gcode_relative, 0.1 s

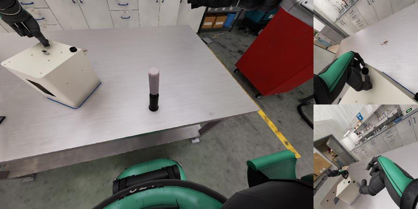R 563 -184 360, 0 97 -26, 100 2 8, 20, tips 17 22 107, 17 71 108, 7 44 74, -10 40 66, -21 39 59. L 698 321 187, 0 0 -100, -86 -50 0, 20, tips 16 -21 107, 17 -70 107, 7 -44 71, -10 -41 63, -22 -40 57. Base. Camera 169 -18 440, 51 -15 -85, -21 -98 5

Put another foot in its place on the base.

T2 G91 G1 X0.0 Y0.0 Z0.0 A0.0 B0.0 C0.0 S21.5
T2 M100 (thumb) 0.5 -1.4 0.0
T2 M100 (ring) 0.0 0.1 1.6
T2 M100 (little) -0.1 0.1 1.5
